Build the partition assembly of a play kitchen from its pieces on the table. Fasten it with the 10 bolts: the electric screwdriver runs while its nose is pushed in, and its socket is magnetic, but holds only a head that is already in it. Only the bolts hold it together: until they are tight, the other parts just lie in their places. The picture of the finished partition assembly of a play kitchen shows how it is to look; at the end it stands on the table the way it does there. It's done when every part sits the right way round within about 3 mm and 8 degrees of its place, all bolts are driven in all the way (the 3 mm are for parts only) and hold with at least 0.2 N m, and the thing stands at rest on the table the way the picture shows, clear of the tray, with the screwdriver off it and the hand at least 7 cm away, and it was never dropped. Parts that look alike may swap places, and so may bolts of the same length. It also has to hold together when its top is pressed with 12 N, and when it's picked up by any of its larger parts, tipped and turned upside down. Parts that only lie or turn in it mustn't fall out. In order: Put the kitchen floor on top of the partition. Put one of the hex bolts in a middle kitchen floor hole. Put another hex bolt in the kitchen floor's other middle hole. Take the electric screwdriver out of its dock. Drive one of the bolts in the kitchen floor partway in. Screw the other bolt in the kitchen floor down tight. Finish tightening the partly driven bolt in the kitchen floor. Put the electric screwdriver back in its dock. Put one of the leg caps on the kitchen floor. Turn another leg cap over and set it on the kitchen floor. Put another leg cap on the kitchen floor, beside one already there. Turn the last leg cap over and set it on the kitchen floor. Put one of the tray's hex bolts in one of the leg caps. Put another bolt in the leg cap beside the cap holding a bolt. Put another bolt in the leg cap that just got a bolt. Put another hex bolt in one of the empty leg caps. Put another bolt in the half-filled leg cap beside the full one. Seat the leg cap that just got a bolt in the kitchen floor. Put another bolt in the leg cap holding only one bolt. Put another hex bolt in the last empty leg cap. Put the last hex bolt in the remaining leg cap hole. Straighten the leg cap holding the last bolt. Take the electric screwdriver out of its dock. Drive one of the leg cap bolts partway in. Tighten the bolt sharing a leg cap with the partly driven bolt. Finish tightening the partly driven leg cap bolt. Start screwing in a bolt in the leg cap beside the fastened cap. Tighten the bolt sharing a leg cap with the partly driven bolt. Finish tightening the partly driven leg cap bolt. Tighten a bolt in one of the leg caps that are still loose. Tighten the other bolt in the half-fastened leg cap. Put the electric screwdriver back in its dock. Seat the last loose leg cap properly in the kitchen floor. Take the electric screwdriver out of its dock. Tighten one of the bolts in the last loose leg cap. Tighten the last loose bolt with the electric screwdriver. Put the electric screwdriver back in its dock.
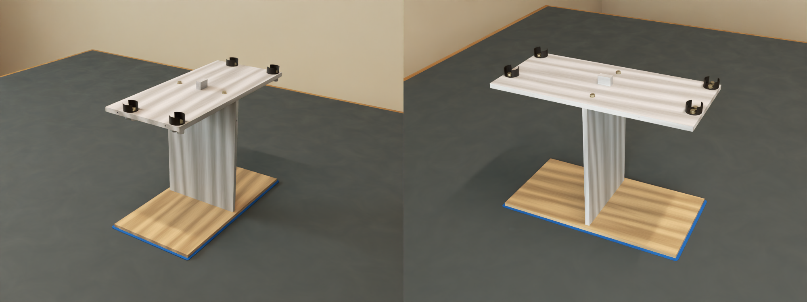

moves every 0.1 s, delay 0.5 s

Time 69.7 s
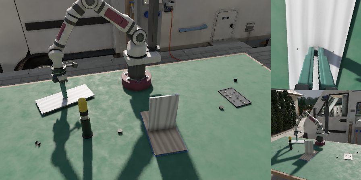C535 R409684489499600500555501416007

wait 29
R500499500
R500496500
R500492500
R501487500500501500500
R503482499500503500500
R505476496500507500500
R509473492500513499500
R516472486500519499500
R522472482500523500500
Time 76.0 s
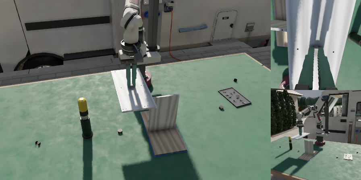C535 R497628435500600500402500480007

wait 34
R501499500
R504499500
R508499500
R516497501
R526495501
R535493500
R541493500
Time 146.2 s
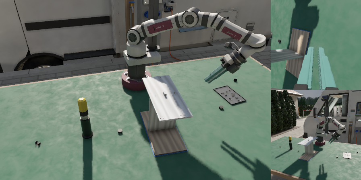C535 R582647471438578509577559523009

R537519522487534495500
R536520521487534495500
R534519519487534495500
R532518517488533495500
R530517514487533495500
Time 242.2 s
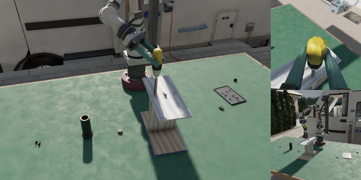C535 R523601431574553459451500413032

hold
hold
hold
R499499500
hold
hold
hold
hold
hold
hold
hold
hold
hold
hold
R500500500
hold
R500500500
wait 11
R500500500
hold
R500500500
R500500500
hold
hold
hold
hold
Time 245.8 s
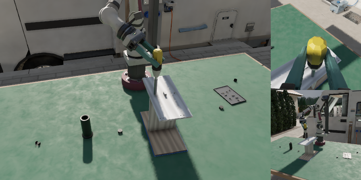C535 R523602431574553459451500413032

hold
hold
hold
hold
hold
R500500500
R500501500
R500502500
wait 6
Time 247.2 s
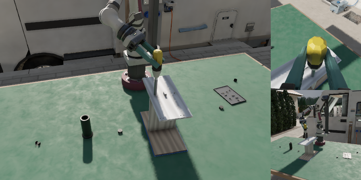C535 R523602431574553459451500413032

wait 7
R500501500
R500502500
R500503500
R500503500
R500503500
R501503500
R501503500
R500503500
R500504500
hold
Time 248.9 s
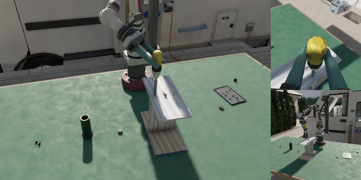C535 R523603431574553458451500413032

hold
hold
hold
hold
hold
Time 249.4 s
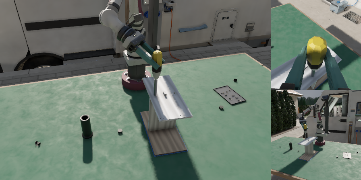C535 R523603431574553458451500413032

hold
hold
hold
hold
hold
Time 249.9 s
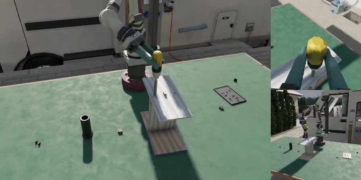C535 R523603431574553458451500413032

hold
hold
R501501500
R501499500
R500497500
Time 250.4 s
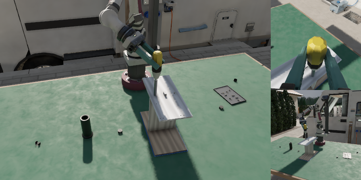C535 R523603431574553458451500413032

R500495499
R500494499
R500496500
hold
hold
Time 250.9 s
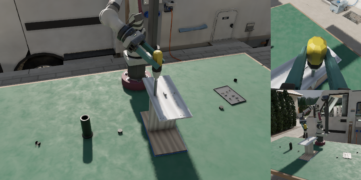C535 R523603431574553459451500413032

hold
hold
hold
hold
hold
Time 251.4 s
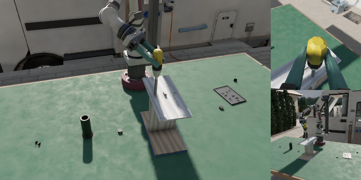C535 R523601430574553459451501413032

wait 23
R500498500
R500495500
R501490501
R503484501500499500500
R509477501500497499500
R515472502500495499500
R524475503500493500500
R532482504500492500500
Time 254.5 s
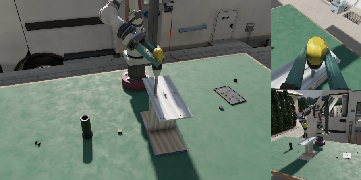C535 R523599431574553459451500413032

R535495505500493499500
R533508505499494499500
R526518503499495499500
R517523502500497499500
R508522502
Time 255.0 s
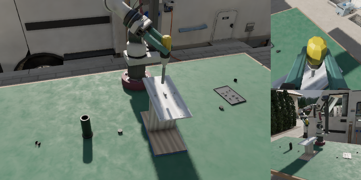C535 R532588432577554466458501409032

R501519502
R498513501
R498507501
R499503501
hold
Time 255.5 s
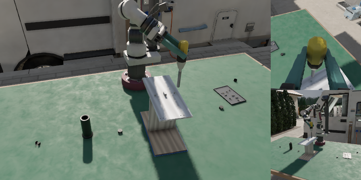C535 R545595433580553472466501406032

hold
hold
hold
hold
hold
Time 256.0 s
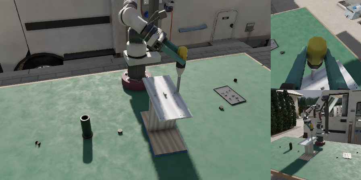C535 R545601434580553472466501406032

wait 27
R497500501
R493500504
R492500504
R496500502
hold
hold
hold
hold
hold
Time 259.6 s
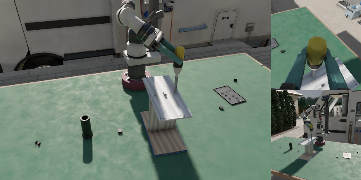C535 R543601435580553472466501406032

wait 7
R499500500
R498501499
R499501499
R500500500
hold
hold
hold
hold
hold
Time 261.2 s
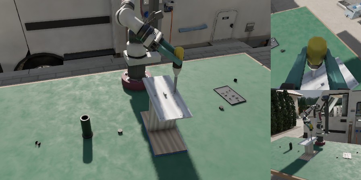C535 R542601435580553472466501406032

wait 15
R501499500
hold
hold
hold
hold
hold
hold
hold
hold
hold
hold
hold
R499500500
hold
hold
R500499500
hold
hold
hold
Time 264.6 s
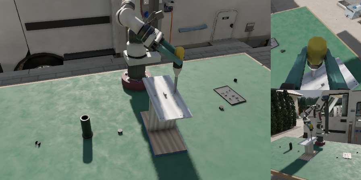C535 R542601435580553472466501406032

hold
hold
hold
hold
hold
R500501500
R500503500
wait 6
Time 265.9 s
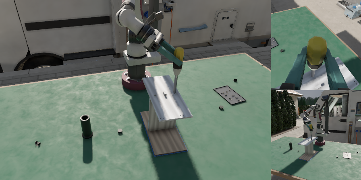C535 R542602435580553472466501406032

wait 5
R500499500
hold
hold
R500499500
hold
hold
R500499500
hold
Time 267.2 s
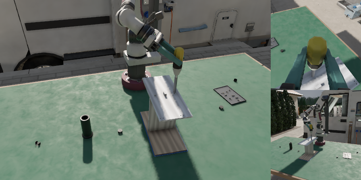C535 R542602435580553472466501406032

hold
hold
hold
hold
R500498500
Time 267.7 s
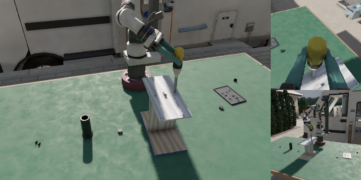C535 R542602435580553472466501406032

hold
R500498500
hold
hold
hold
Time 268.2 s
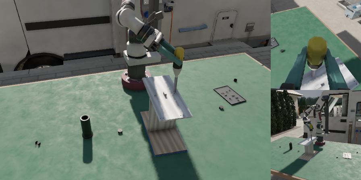C535 R542602435580553472466501406032

hold
hold
hold
hold
hold
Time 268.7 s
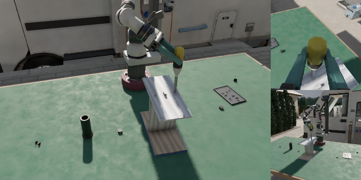C535 R543601435580553472466501406032

hold
hold
hold
hold
hold
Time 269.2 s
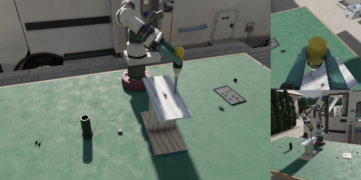C535 R543601435580553472466501406032

hold
hold
hold
hold
hold
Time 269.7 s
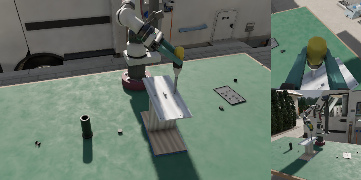C535 R543601435580553472466501406032

hold
hold
hold
hold
hold
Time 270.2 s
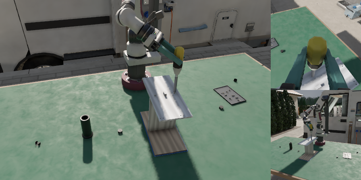C535 R543601435580553472466501406032

hold
hold
hold
hold
hold
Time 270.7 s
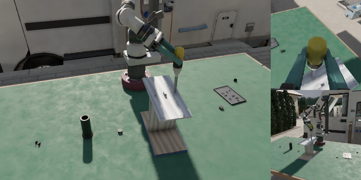C535 R543601435580553472466501406032

hold
hold
R500499500
R500498500
R500497500
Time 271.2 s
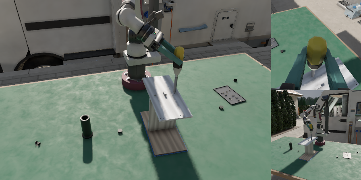C535 R543601435580553472466501406032

R500496500
R500495500
R501494499
R502494499
R504495499
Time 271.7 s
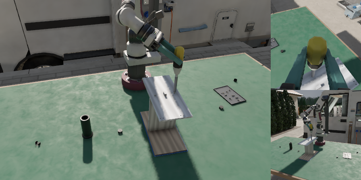C535 R543601435580553472466501406032

R505496498
R505498499
R503499499
hold
R500499500
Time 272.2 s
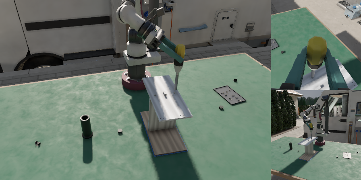C535 R543598435580553472466501406032

hold
hold
hold
hold
hold
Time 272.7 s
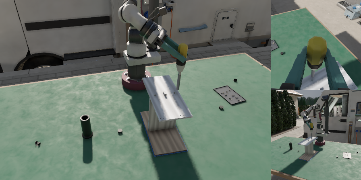C535 R545598434580553472466501406032

hold
hold
hold
hold
hold
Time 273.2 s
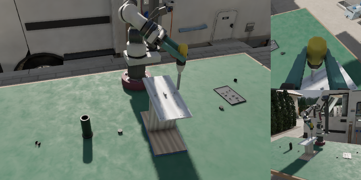C535 R545598434580553472466501406032

hold
hold
hold
hold
hold
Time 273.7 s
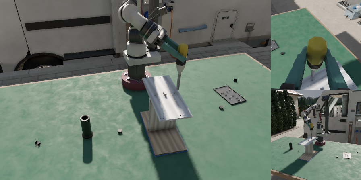C535 R545598434580553472466501406032

hold
hold
hold
hold
hold
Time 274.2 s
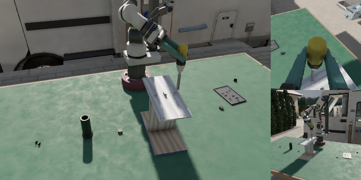C535 R545598434580553472466501406032

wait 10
R497502502
R492506504
R492508504
R497507502
R499504500
hold
hold
hold
hold
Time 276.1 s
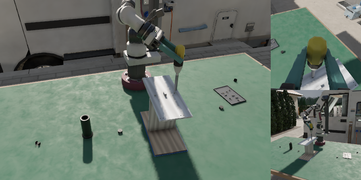C535 R543600435580553472466501406032

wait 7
R500500499
R499500499
hold
R500500500
R500500500
hold
hold
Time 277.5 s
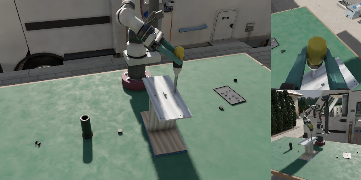C535 R543601435580553472466501406032

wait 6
R500499501
R500498501
hold
hold
hold
hold
hold
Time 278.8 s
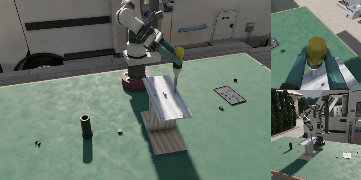C535 R542601435580553472466501406032

hold
hold
hold
hold
R500500500
R500500499
R500500499
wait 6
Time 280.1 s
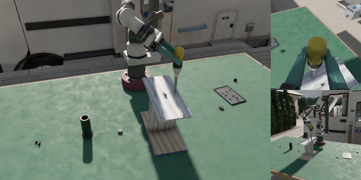C535 R542601435580553472466501406032

hold
hold
hold
hold
hold
hold
R499500500
hold
hold
R500499500
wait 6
R500499500
hold
R501499501
hold
R500499500
hold
hold
hold
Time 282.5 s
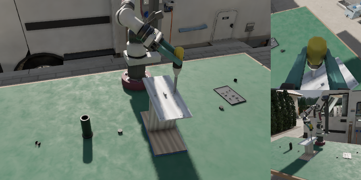C535 R542601435580553472466501406032

hold
hold
hold
hold
R499499500
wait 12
R500500500
hold
R500500500
hold
hold
hold
hold
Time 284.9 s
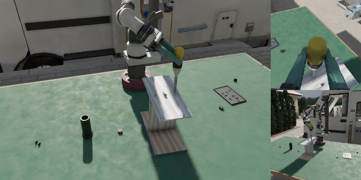C535 R542601435580553472466501406032

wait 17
R500499501
hold
hold
hold
hold
hold
hold
hold
hold
hold
hold
hold
R499500500
hold
R499499500
hold
hold
hold
hold
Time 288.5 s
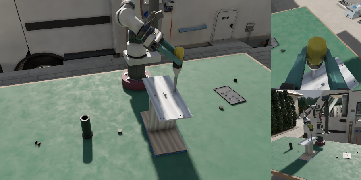C535 R542601435580553472466501406032

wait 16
R501500500
hold
hold
R500499500
hold
hold
hold
hold
hold
hold
hold
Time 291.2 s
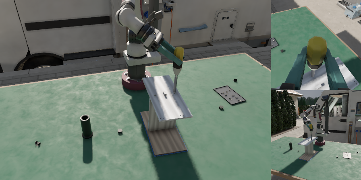C535 R542601435580553472466501406032

hold
hold
hold
R500500500
R500502500
R500503500
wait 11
R500499500
R501498500
hold
R500498500
hold
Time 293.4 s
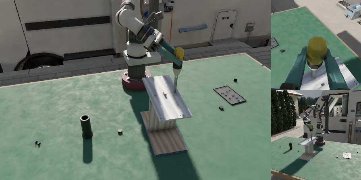C535 R542602435580553472466501406032

hold
hold
hold
hold
hold
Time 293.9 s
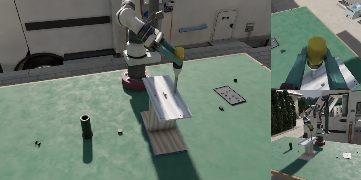C535 R543601435580553472466501406032

hold
hold
hold
hold
hold
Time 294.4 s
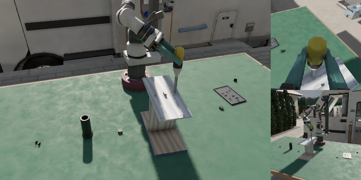C535 R543601435580553472466501406032

hold
hold
hold
hold
hold
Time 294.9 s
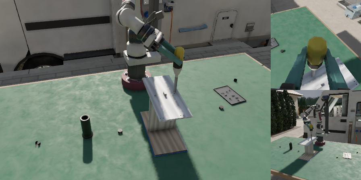C535 R543601435580553472466501406032

hold
hold
hold
hold
hold
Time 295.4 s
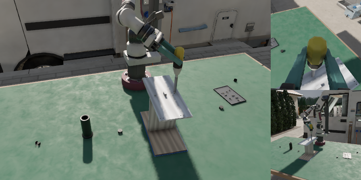C535 R543601435580553472466501406032

hold
hold
hold
hold
hold
